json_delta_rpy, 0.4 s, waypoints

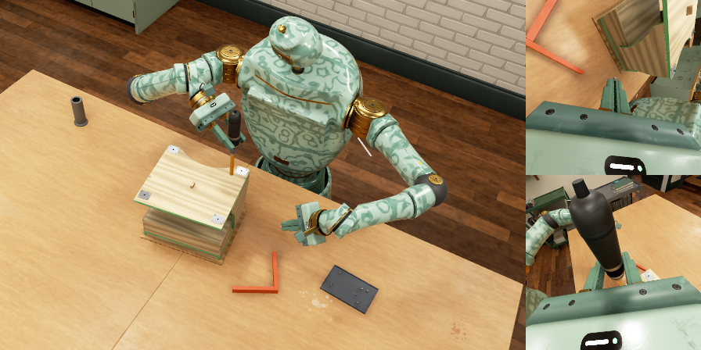R 522 -7 404, 24 86 -45, 96 -27 0, 31. L 528 173 168, -9 -70 -70, -56 -55 62, 2. Camera 1436 442 1442, -61 -24 -75, -45 89 8

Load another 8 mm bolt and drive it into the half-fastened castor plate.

{"right": {"position": {"x": 0.0, "y": 0.0, "z": -0.3}, "rotation": {"roll": -0.3, "pitch": 0.0, "yaw": 0.4}, "grip": 0.20}, "left": {"position": {"x": -3.8, "y": -80.5, "z": 50.0}, "rotation": {"roll": -16.6, "pitch": -31.6, "yaw": -17.7}, "grip": 0.00}}
